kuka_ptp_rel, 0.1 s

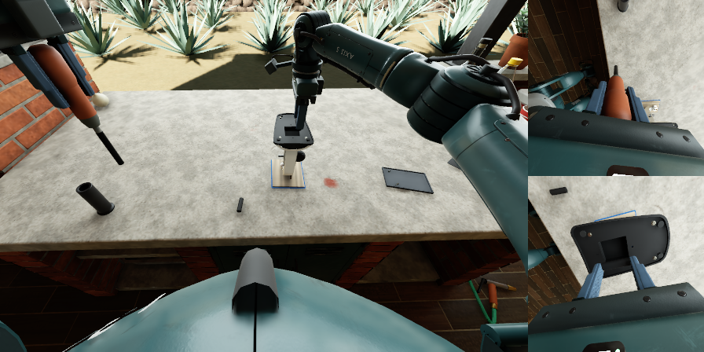R joints 93 11 -83 46 -93 98 -53, 612 -117 231, 0 0 -100, 100 -4 0, 48. L joints 131 54 -104 95 -65 107 112, 426 289 396, 0 0 -100, 94 -35 0, 34. Torso joints 368. Base. Camera 109 -2 535, 68 -2 -73, -3 -100 0

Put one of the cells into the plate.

R: PTP_REL {A1 -0.27, A2 0.10, A3 -0.08, A4 0.20, A5 -0.08, A6 -0.27, A7 0.08}
R: GRIP(41.5)
L: GRIP(0.0)
